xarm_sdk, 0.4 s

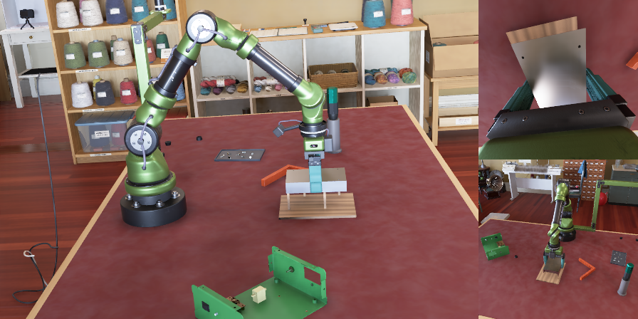R 425 9 68, 1 0 -100, 4 100 0, 94. Camera 380 -1506 680, -9 94 -34, 99 7 -8
arm.set_servo_cartesian([424.5, 8.5, 67.5, -179.8, 0.4, 177.8])
arm.set_gripper_position(850)

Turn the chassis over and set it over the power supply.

arm.set_servo_cartesian([424.0, 8.5, 70.0, -179.8, 0.3, 177.8])
